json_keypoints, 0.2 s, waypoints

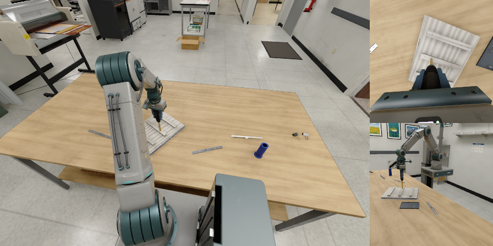R 209 -532 161, 0 1 -100, 99 -14 0, 30. Base. Head -80 47. Camera -63 72 786, 12 -67 -73, -98 -17 0
{"arm": {"points": [209.1, -532.9, 280.8, 184.8, -528.2, 160.8, 233.8, -535.2, 160.8]}, "base": [0.0, 0.0, 0.000], "head": [-1.395, 0.816]}

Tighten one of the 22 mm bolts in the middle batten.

{"arm": {"points": [209.2, -533.0, 278.4, 190.1, -529.0, 158.4, 229.1, -534.6, 158.5]}, "base": [0.1, 0.0, 0.000]}
